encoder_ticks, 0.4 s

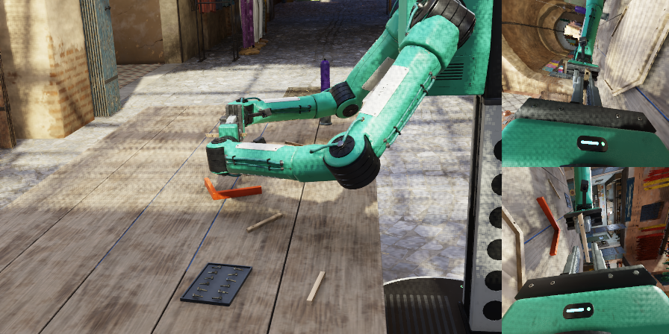R joints 35 17 -41 74 -58 58 4, 632 40 130, 0 100 0, 0 0 100, 24. L joints 37 37 -51 82 143 -59 -5, 599 95 130, -1 -100 -1, -2 1 -100, 8. Torso joints 636. Base. Camera 268 1773 589, 17 -94 -31, -99 -16 -5
2452,2239,1579,2890,1388,2708,2091,24,2465,2473,1472,2977,3674,1378,1995,8,636,0,0,2048

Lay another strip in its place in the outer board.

2454,2234,1576,2887,1385,2705,2092,24,2461,2460,1486,2969,3666,1371,1988,0,636,0,0,2048
